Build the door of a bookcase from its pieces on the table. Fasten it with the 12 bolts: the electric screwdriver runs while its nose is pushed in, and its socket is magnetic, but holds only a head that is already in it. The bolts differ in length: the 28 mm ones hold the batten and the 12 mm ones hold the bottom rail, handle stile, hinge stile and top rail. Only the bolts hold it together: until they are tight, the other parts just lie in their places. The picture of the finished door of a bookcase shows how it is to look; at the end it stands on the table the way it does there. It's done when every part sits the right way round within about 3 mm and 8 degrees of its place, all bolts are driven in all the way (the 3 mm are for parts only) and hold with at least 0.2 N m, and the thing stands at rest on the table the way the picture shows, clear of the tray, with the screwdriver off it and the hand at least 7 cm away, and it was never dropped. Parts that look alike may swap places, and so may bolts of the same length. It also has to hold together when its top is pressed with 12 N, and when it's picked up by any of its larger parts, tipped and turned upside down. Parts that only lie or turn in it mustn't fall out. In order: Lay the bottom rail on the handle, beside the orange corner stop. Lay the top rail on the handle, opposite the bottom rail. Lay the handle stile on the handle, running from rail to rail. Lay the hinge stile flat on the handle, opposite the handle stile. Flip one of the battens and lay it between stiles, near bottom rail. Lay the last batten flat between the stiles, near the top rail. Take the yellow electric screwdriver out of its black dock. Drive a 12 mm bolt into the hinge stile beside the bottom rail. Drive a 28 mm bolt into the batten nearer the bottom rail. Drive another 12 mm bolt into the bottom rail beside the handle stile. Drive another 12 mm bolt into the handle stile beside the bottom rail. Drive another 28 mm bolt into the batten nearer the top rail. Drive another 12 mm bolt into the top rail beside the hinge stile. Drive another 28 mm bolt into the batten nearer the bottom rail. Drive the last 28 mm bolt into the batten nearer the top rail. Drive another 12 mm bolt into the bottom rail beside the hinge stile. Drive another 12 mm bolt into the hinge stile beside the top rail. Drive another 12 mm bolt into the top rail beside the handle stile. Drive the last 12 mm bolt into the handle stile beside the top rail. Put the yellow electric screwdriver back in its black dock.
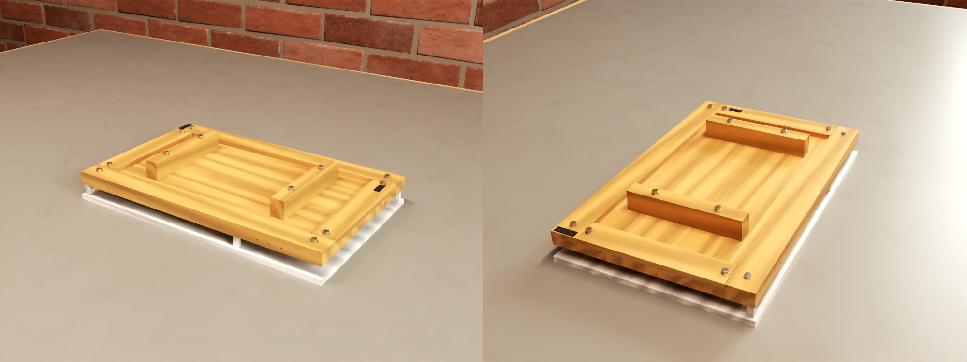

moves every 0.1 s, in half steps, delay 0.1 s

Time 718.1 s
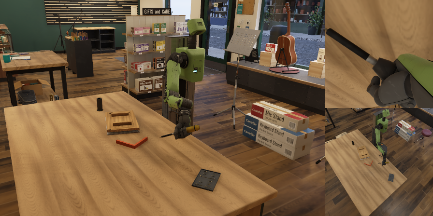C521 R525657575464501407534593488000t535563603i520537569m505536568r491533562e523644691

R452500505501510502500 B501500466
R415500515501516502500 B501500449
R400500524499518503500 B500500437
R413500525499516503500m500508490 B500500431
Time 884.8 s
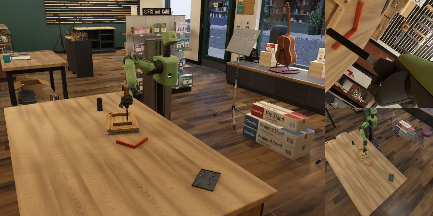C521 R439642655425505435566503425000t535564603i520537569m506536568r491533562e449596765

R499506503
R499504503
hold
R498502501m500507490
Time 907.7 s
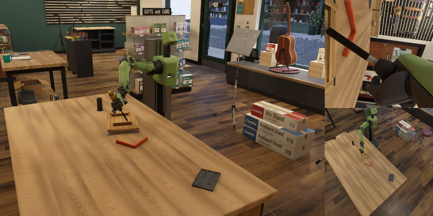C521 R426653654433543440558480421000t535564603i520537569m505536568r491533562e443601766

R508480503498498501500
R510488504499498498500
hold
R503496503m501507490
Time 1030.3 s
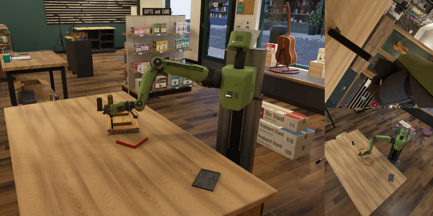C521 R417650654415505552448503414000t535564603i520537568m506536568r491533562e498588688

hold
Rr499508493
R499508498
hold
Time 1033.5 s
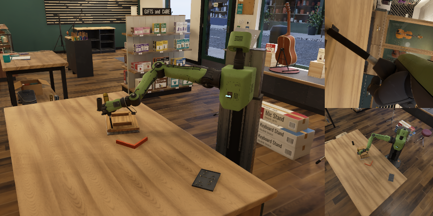C521 R412658664422543546443483419000t536564603i520537568m505536568r491533562e502602712

R509470496502506506500i501509489e515568531
R519464492507510508500
R527464487507508506500
R530472483506504504500e499500498
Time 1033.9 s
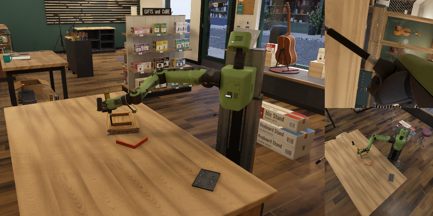C521 R414652664423539550441483421000t535564603i520537568m505536568r491533562e505614718

R521484489e499498498
Re500508500
Ri501510489e500508500
Re500508500
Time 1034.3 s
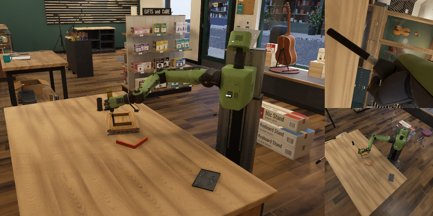C521 R418649662423537551440484422000t535564603i520537568m505536568r491533562e504613718

Rr499507491e500508500
Re500508500
Re500508500
Rm500509493e500508500
Re500508500
Re500508500
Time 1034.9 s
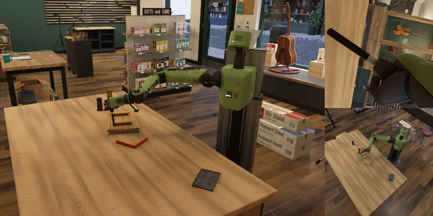C521 R418649662423537551440484422000t535564603i520537568m505536568r491533562e504613718

Re500508500
Re500508500
Re500508500
Ri500510489e500508500
Re500508500
Re500508500
Rm500508492e500508500
Re500510500
Ri501509489e500510500
Re500508500
Ri502509489e500508500
Re500508500
Re500508500
Re500508500
Rr500507490e500508500
Re500510500
Re500510500
Rr499507490e500508500
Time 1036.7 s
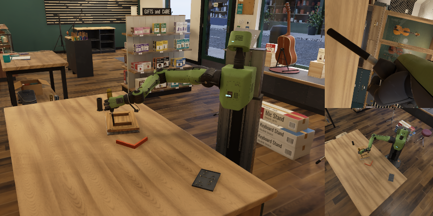C521 R418649662423537551440484422000t535564603i520537568m506536568r491533562e504613718

Re500508500
Re500508500
Re500508500
Re500508500
Re500508500
Re500508500
Re500508500
Re500508500
Rm499508492e500510500
Ri501510489e500510500
Re500508500
Re500508500
Rm500508492e500508500
Re500508500
Re500508500
Re500508500
Re500510500
Re500510500
Re500508500
Re500508500
Re500508500
Rm501508492e500508500
Re500508500
Re500508500
Rm500508492e500508500
Rr500507491e500508500
Re500510500
Re500510500
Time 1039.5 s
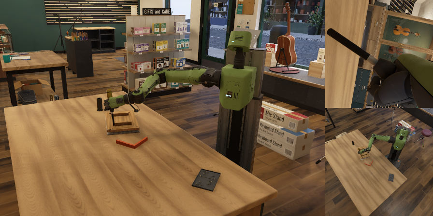C521 R418649662423537551440484422000t535564603i520537568m506536568r491533562e504613718

Re500508500
Re500508500
Re500508500
Rm499508492e500508500
Re500508500
Re500508500
Re500510500
Re500510500
Re500508500
Re500508500
Re500508500
Re500508500
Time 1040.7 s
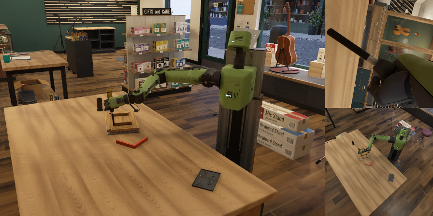C521 R418649662423537551440484422000t535564603i520537568m505536568r491533562e504613718

Rm500508492r499507491e500508500
Re500508500
Re500508500
Re500508500
Re500510500
Re500510500
Re500508500
Re500508500
Re500508500
Re500508500
Re500508500
Rm501509493e500508500
Re500510500
Re500510500
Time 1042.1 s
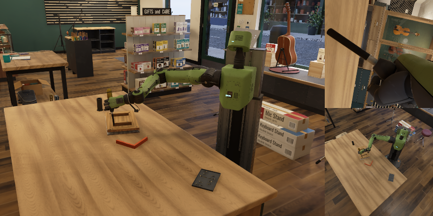C521 R418649662423537551440484422000t535564603i520537568m506536568r491533562e504613718

Rm500508492e500508500
Re500508500
Re500508500
Re500508500
Re500508500
Re500508500
Rm499508492e500508500
Re500508500
Re500510500
Re500510500
Re500508500
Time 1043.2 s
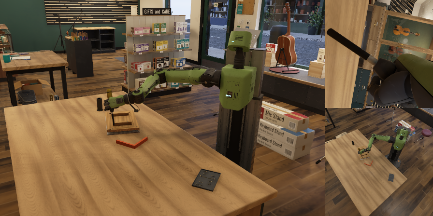C521 R418649662423537551440484422000t535564603i520537568m505536568r491533562e504613718

Re500508500
Re500508500
Re500508500
Rm500508492e500508500
Re500508500
Re500510500
Re500510500
Rr500507490e500508500
Re500508500
Re500508500
Re500508500
Re500508500
Re500508500
Re500510500
Re500510500
Re500508500
Re500508500
Re500508500
Re500508500
Rm501508492e500508500
Rr499507491e500508500
Re500508500
Re500508500
Rm500508492e500510500
Re500510500
Re500508500
Re500508500
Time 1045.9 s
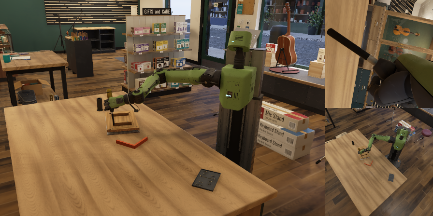C521 R418649662423537551440484422000t535564603i520537568m506536568r491533562e504613718

Rm499508492e500508500
Re500508500
Re500508500
Re500508500
Re500510500
Re500510500
Re500508500
Re500508500
Re500508500
Re500508500
Re500508500
Re500508500
Re500508500
Re500508500
Rm500508492e500510500
Re500510500
Re500508500
Re500508500
Ri501510490e500508500
Re500508500
Re500508500
Re500508500
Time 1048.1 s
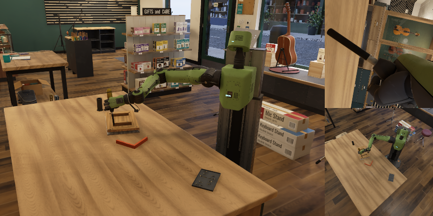C521 R418649662423537551440484422000t535564603i520537568m506536568r491533562e504613718

Rm501509493e500510500
Re500510500
Re500508500
Ri501509489m500508492e500508500
Re500508500
Re500508500
Rr500507490e500508500
Re500508500
Re500508500
Rm499508492e500508500
Re500510500
Re500510500
Re500508500
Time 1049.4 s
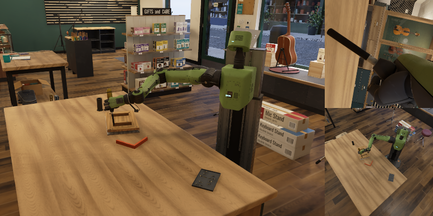C521 R418649662423537551440484422000t535564603i520537568m505536568r491534562e504613718

Re500508500
Rr499507490e500508500
Re500508500
Rm500508492e500508500
Re500508500
Re500510500
Re500510500
Re500508500
Re500508500
Re500508500
Re500508500
Re500508500
Re500508500
Re500508500
Re500508500
Re500510500
Re500510500
Re500508500
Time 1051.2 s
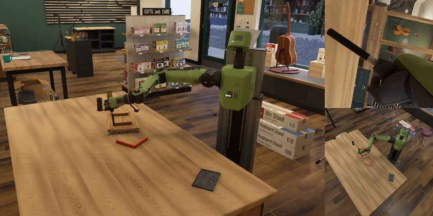C521 R418649662423537551440484422000t535564603i520537568m505536568r491533562e504613718

Re500508500
Re500508500
Ri502509489e500508500
Rm501508492e500508500
Re500508500
Re500510500
Rm500508492e500510500
Ri501509489e500508500
Re500508500
Re500508500
Re500508500
Rm499508492e500508500
Re500508500
Ri501509489e500508500
Re500508500
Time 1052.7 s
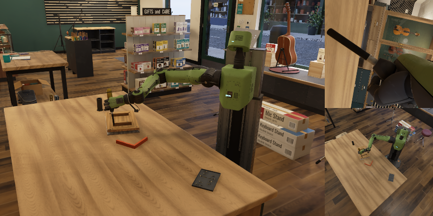C521 R418649662423537551440484422000t535564603i520537568m505536568r491533562e504613718

Re500510500
Re500510500
Re500508500
Re500508500
Re500508500
Re500508500
Re500508500
Re500508500
Ri500509489m500508492e500510500
Re500510500
Re500508500
Rr500507491e500508500
Ri501509489e500508500
Re500508500
Re500508500
Re500508500
Re500508500
Re500508500
Re500510500
Re500510500
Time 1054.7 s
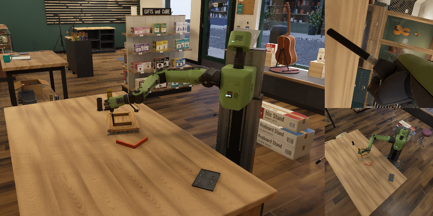C521 R418649662423537551440484422000t535564603i520537568m505536568r491533562e504613718

Ri502509489e500508500
Re500508500
Re500508500
Re500508500
Re500508500
Re500508500
Rr499507491e500510500
Rm501509493e500510500
Ri501509489e500508500
Re500508500
Rm500508492e500508500
Re500508500
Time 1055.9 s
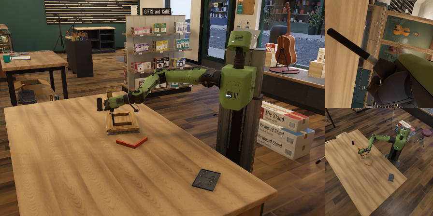C521 R418649662423537551440484422000t535564603i520537568m506536568r491533562e504613718

Re500508500
Re500508500
Rm499508492e500510500
Re500510500
Re500508500
Re500508500
Ri500510489e500508500
Re500508500
Re500508500
Re500508500
Re500508500
Ri501509489e500508500
Re500510500
Ri502509489e500510500
Re500508500
Re500508500
Re500508500
Rm501508492e500508500
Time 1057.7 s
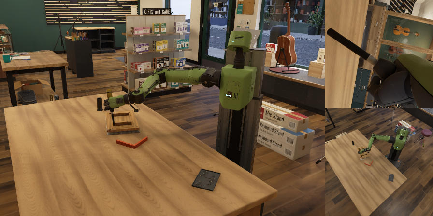C521 R418649662423537551440484422000t535564603i520537568m506536568r491533562e504613718

Re500508500
Re500508500
Re500510500
Re500510500
Re500508500
Rm499508492e500508500
Re500508500
Re500508500
Re500508500
Re500508500
Ri501510489e500508500
Re500508500
Re500510500
Re500510500
Re500508500
Re500508500
Re500508500
Re500508500
Re500508500
Rm500508492e500508500
Re500510500
Re500510500
Re500508500
Re500508500
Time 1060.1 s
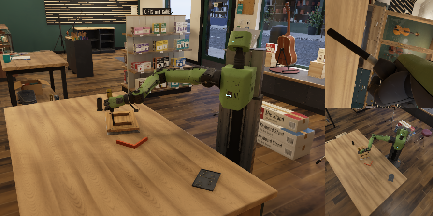C521 R418649662423537551440484422000t535564603i520537568m505536568r491533562e504613718

Re500508500
Re500508500
Re500508500
Re500508500
Rm501509493e500508500
Re500508500
Re500510500
Rm500508492e500510500
Re500508500
Re500508500
Re500508500
Re500508500
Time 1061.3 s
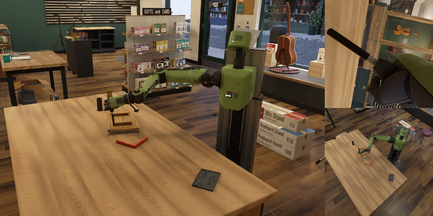C521 R418649662423537551440484422000t535564603i520537568m505536568r491533562e504613718

Rm499508492e500508500
Re500508500
Re500510500
Re500510500
Re500508500
Re500508500
Re500508500
Re500508500
Re500508500
Rm500508492e500508500
Rr500507491e500508500
Ri501510490e500508500
Re500510500
Re500510500
Re500508500
Re500508500
Re500508500
Re500508500
Re500508500
Re500508500
Ri501509489e500510500
Re500510500
Re500508500
Re500508500
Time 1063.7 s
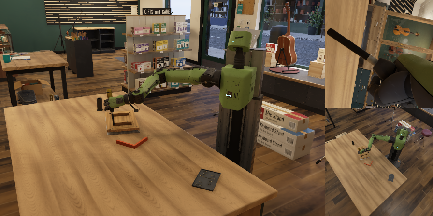C521 R418649662423537551440484422000t535564603i520537568m505536568r491533562e504613718

Re500508500
Re500508500
Rm501508492e500508500
Re500508500
Rr499507491e500508500
Rm500508492e500508500
Re500510500
Re500510500
Re500508500
Re500508500
Re500508500
Rm499508492e500508500
Re500508500
Re500508500
Re500510500
R502498495 B500500506
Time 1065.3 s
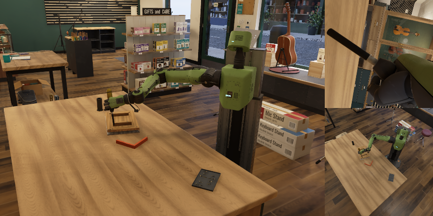C521 R418649662423537551440484422000t535564603i520537568m505536568r491533562e504613718

R505496481499496498500 B500500516
R508494456498492496500 B500500530
R511494431500488494500 B500500543
R512494419498486494500 B500500555
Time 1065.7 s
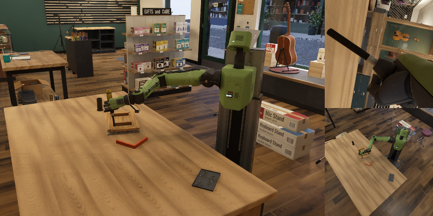C521 R419649650420539546445485418000t535564603i520537568m505536568r491533562e504623713

R519494419482490492500m500508492 B500500564
R522496428470494491500 B500500571
R526516446475496486500 B500500576
R526536468488496487500 B500500579
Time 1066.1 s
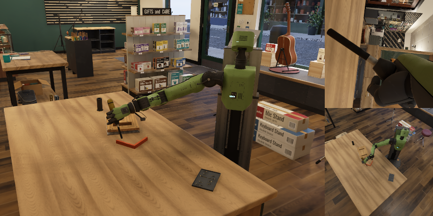C521 R433649598415548521466478409000t535564603i520537568m505536568r491533562e504643679

R521540483495498489500 B500500580
R514524492498498494500 B500500579
R506504498 B500500575
R497484503500500504500 B500500569
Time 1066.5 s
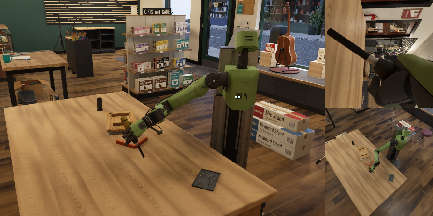C521 R460656552416555497487475404000t535564603i520537568m505536568r491533562e510648648

R484464509499502509500 B500500561
R475454517501502513500 B500500551
R462472533510504520500 B500500540
R451492548522504528500 B500500528
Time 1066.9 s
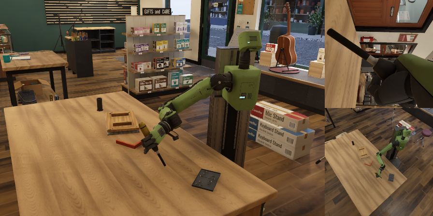C521 R482650525415550483505475403000t535564603i520537568m505536568r491533562e514644629

R445502555515508520500m501509493 B500500515
R447504554504512509500
R453508549497514503500
R469510534496510502500
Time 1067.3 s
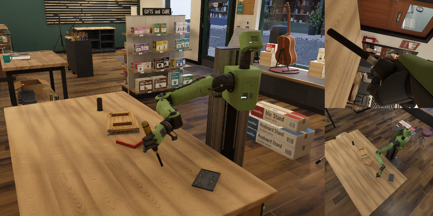C521 R478648528409539486508485401000t535564603i520537568m506536568r491533562e507627631

R483508516498506501500
Re499500498
R497504503499504498500m499508492
hold
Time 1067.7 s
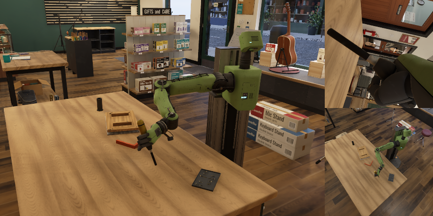C521 R473649533408537490504484401000t535564603i520537568m506536568r491533562e505612631

R503500501
hold
hold
R501498502
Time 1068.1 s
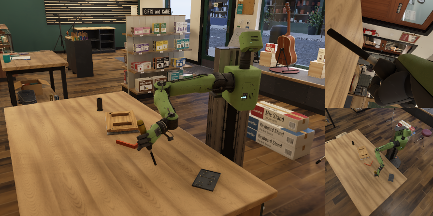C521 R473649533408537491503484401000t535564603i520537568m505536568r491533562e505614631

hold
R502496499
R502488499e501496502
R502472499i502509490e500476500
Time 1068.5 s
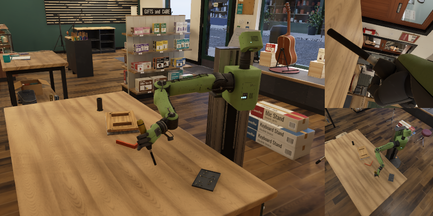C521 R473649533407537491503484401000t535564603i520537568m505536568r491533562e505613631

R503456501e500458500
R503446501m500509493e501452502
R501438502e501444502
R501434502e501440502
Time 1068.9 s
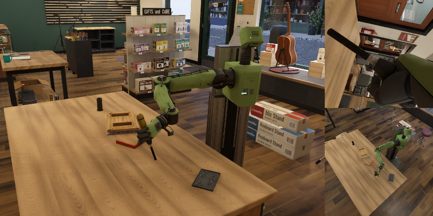C521 R473641533407537491503483401000t535564603i520537568m505536568r491533562e505605631

R503436501e500440504
R502442504r500508492e500446506
R500450504i501509490e500454506
R500462504e500466506
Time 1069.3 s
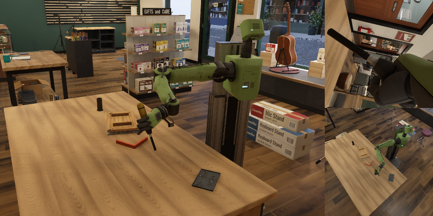C521 R473628533407535491502482402000t535564603i520537568m506536568r491533562e505592630

R501478502r499508492e500480506
hold
hold
R502502499
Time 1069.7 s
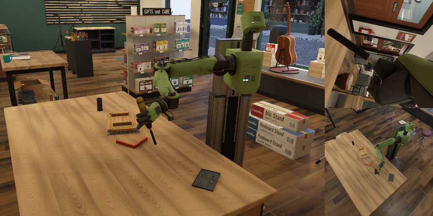C521 R473623533408537491503483401000t535564603i520538568m506536568r491533562e505586631

Ri500509489
hold
hold
R509490496501498502500
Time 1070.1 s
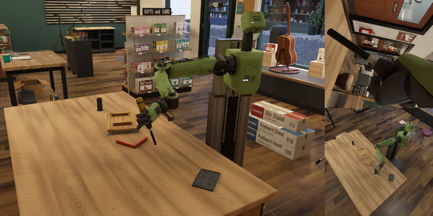C521 R473623533407537491503484401000t535564603i520538568m505536568r491534562e505587631

R521476489502494506500m500508492
R536458483504488509500
R548442480506486515500
R558434478508482520500
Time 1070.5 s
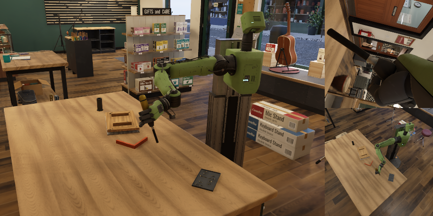C521 R477618531407533488508485401000t535564603i520537568m505536568r491534562e505587631

R568438481511478521500i501509490
R573446483514476524500
R575462489514476524500
R574474491516476524500
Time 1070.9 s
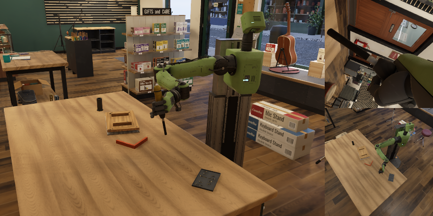C521 R490605527405519476524495403000t535564603i520537568m506536568r491534562e506591630

R575484493516476524500
R575496493516476524500i502509490
R573502494516476524500r499508493
R571508495514476524500
